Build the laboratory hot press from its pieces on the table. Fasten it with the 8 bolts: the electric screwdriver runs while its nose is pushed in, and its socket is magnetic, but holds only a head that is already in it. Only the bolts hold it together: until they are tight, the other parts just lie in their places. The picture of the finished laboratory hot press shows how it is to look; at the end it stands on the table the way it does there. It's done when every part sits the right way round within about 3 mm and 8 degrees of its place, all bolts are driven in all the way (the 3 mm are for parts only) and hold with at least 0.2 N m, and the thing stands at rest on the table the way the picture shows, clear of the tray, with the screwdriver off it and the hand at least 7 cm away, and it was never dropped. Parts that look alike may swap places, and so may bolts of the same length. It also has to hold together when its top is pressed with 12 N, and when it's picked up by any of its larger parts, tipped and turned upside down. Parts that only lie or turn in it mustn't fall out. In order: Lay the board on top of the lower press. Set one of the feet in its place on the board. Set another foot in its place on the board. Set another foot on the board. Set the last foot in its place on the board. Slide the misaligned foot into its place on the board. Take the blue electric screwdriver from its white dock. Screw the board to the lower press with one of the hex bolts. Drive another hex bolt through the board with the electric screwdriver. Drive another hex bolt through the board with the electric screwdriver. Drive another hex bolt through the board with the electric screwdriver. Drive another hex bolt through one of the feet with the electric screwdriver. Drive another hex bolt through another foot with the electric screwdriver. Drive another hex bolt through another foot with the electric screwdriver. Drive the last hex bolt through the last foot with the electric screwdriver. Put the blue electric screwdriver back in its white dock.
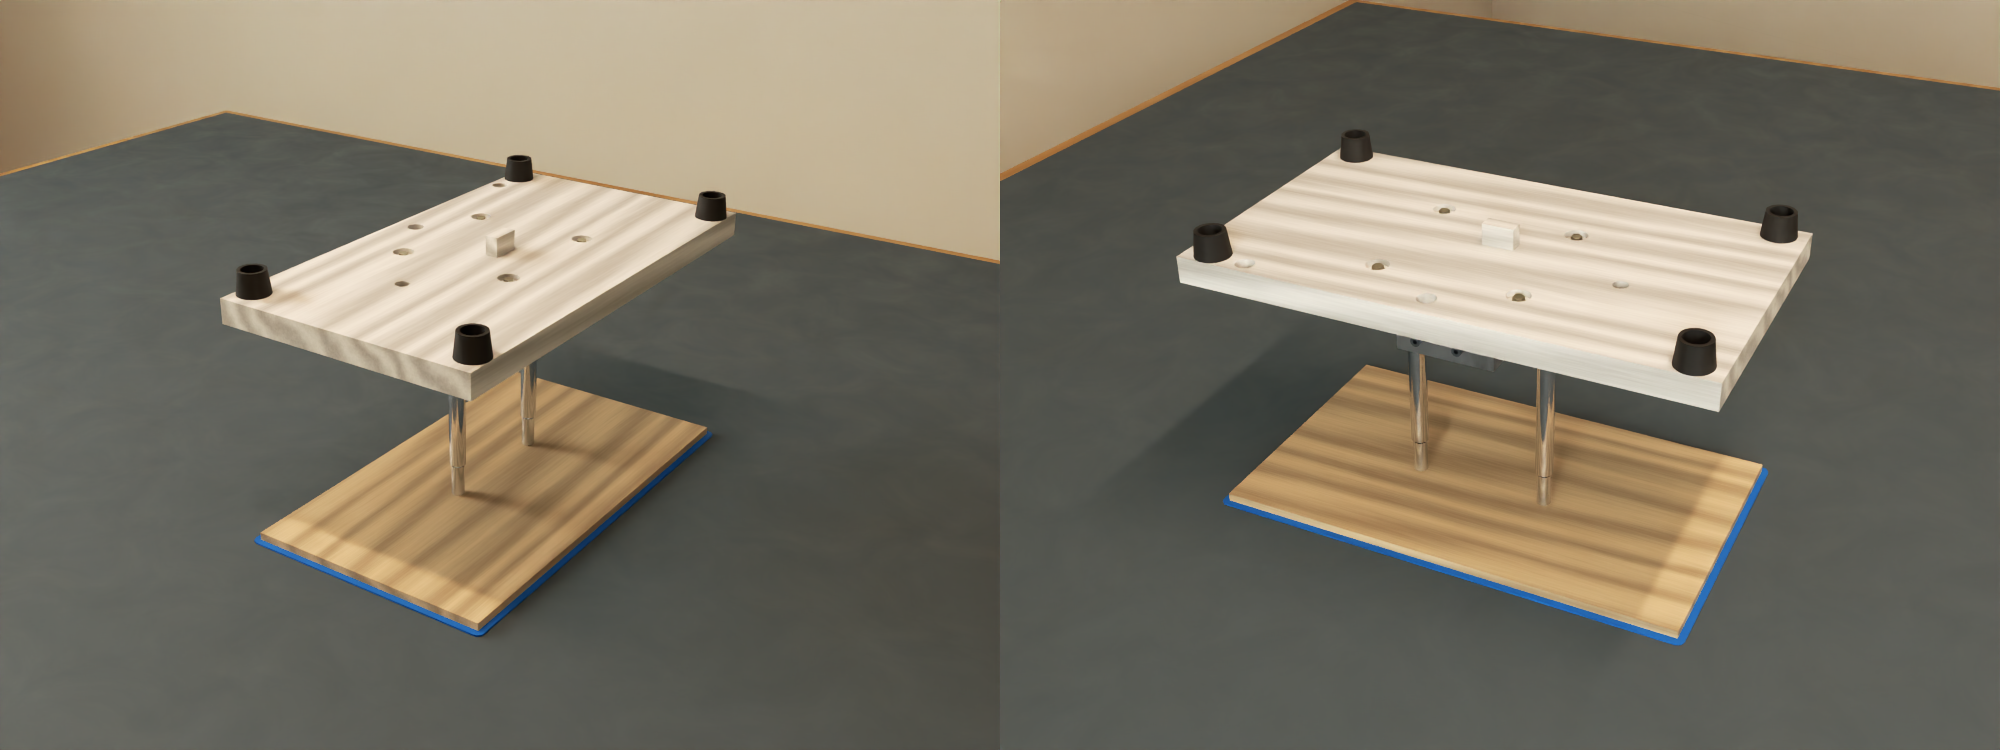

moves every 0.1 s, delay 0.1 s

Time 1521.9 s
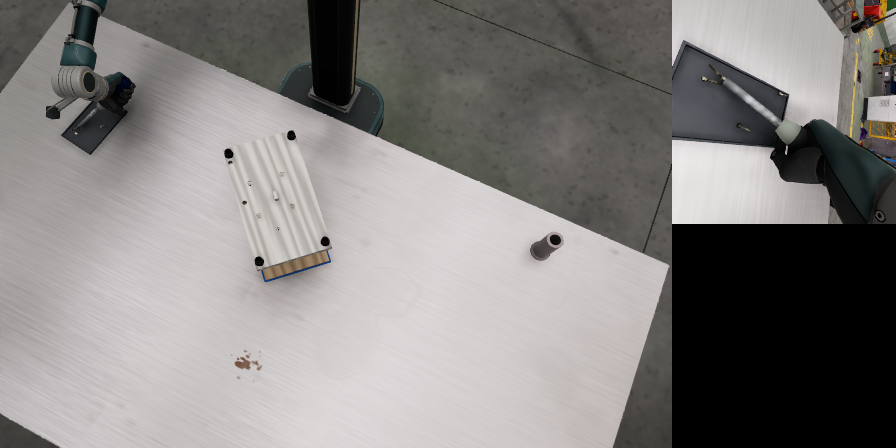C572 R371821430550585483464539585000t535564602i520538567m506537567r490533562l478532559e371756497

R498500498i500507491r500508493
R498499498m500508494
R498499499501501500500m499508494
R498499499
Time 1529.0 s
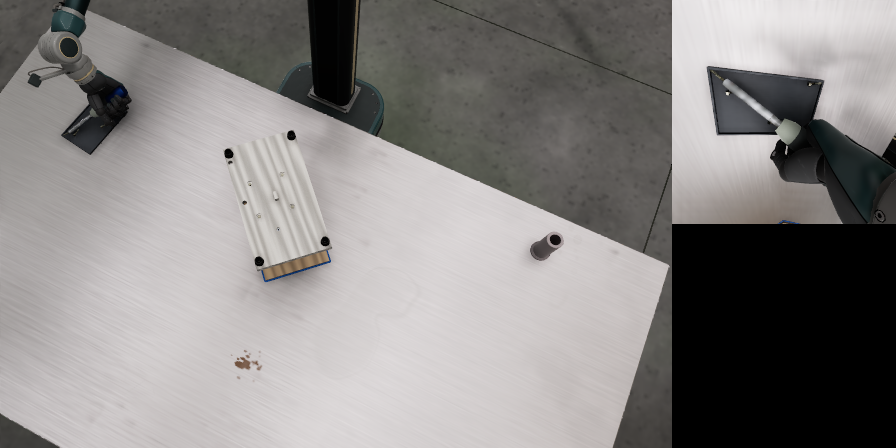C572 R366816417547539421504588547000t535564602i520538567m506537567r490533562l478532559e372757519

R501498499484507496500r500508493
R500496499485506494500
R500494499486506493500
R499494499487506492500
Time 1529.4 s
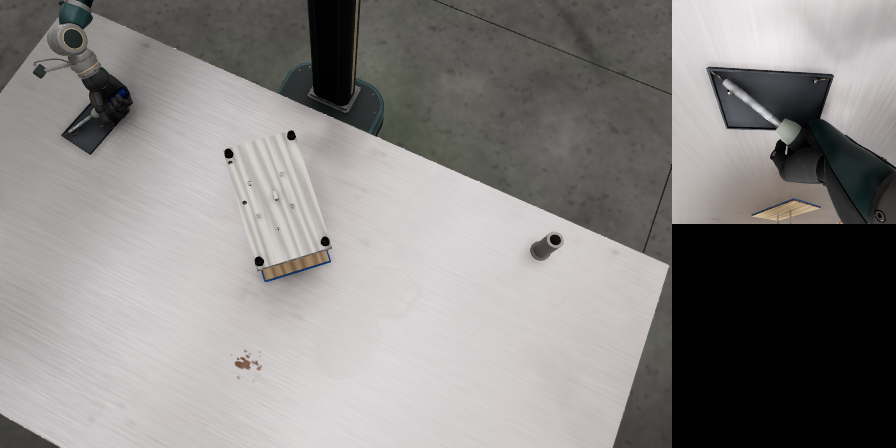C572 R365814416541518411513596526000t535564602i520538567m506537567r491533562l478532559e374759526

R499494500487506492500
R498494500487506492500
R498494501486506492500i500506491
R498494501486506491500
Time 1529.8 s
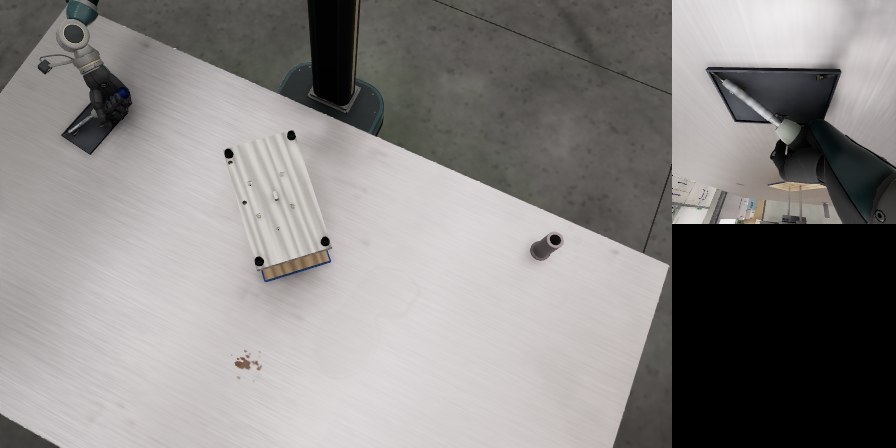C572 R364811416534497406524597505000t535564602i520538567m506537567r491533562l478532559e378763531

R498494502487506492500
R498494502487506492500m499508494
R498494501487506492500
R498494501486506492500
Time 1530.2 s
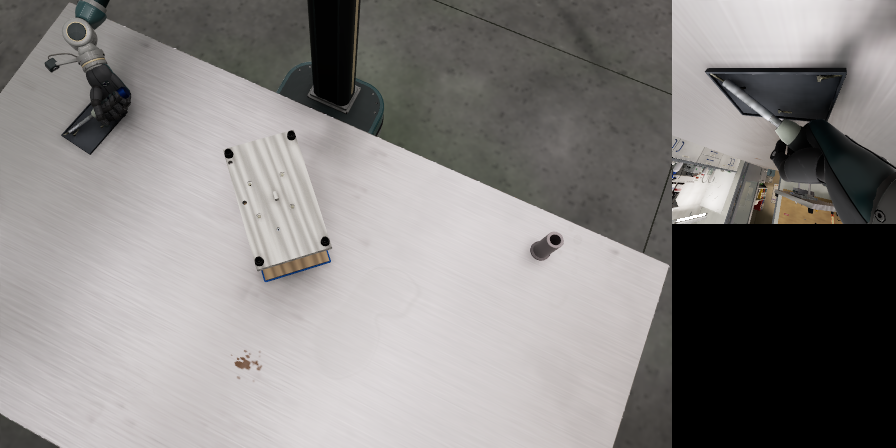C572 R362807416524475406533593484000t535564602i520538567m505537567r491533562l478532559e385771533

R498494502487506492500
R499496502491504494500
hold
hold
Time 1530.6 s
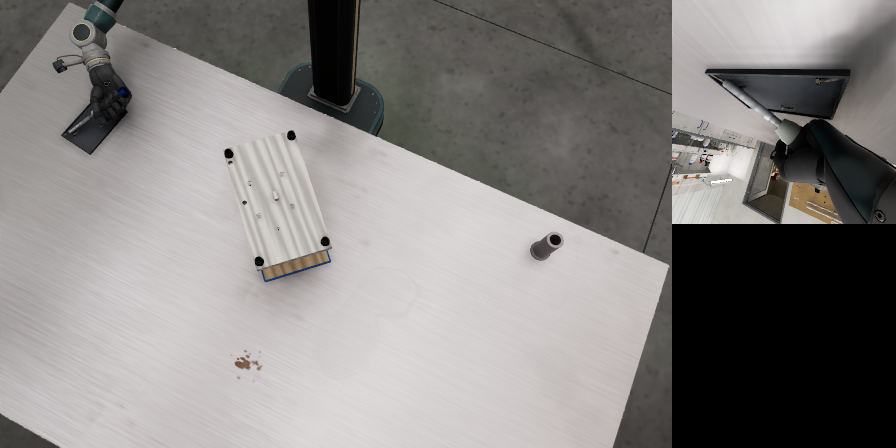C572 R361805417517462409538587470000t535564602i520538567m505537567r491533562l478532559e391777533

hold
hold
Rm500507493
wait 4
Rm500508493
hold
hold
R501499500
R500499500
R500498500
R499497500
R499497500m501508494
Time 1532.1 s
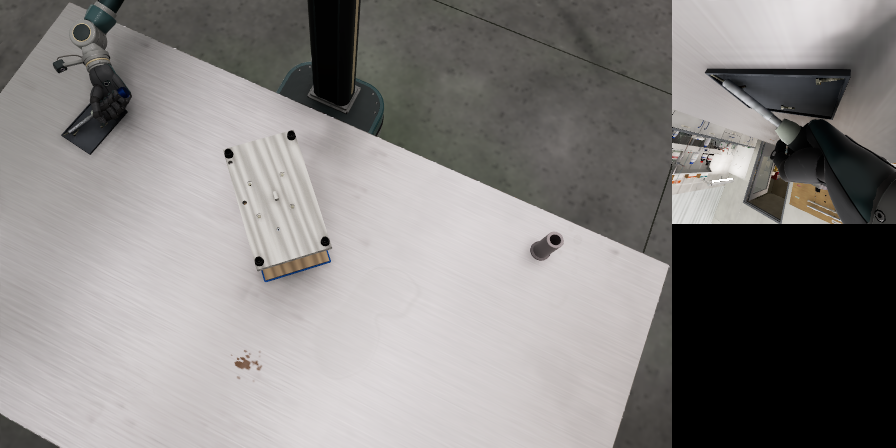C572 R361805417517462409538587470000t535564602i520538567m505537567r491533562l478532559e391777533

R500496499
R500496499
R500496499i501506491
R500496499
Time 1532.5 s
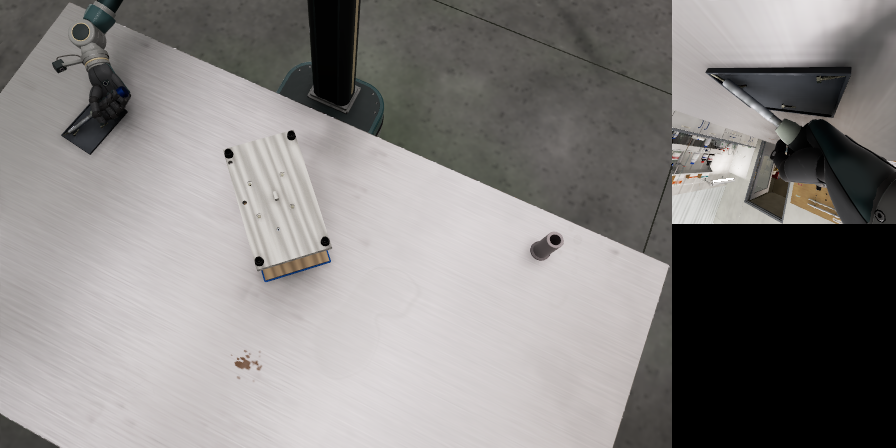C572 R361804416516462409539587471000t535564602i520538567m506537567r491533562l478532559e390777533

R500496499m499507493
R500496499
R500495500
R501495500
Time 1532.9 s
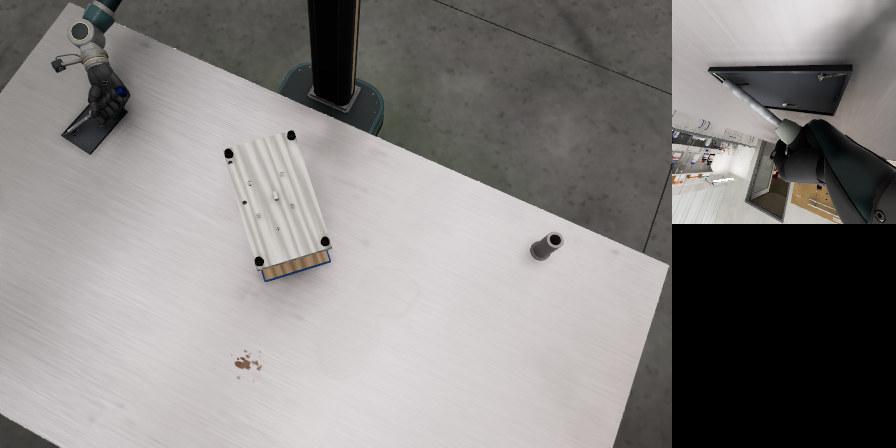C572 R360804416516462409539587471000t535564602i520538567m505537567r491533562l478532559e390776533

R502494500
R503493500
R503492501
R503493501
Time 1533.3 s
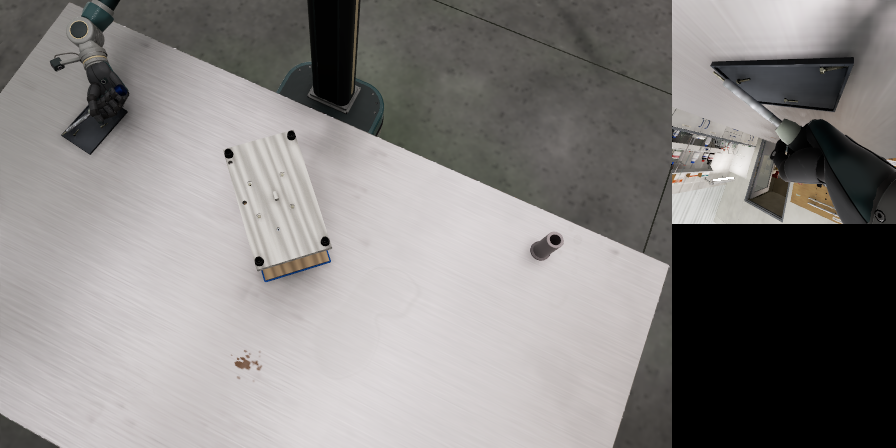C572 R361802416516462409539587470000t535564602i520538567m505537567r491533562l478532559e390775534

R503494501
R503495501
hold
hold
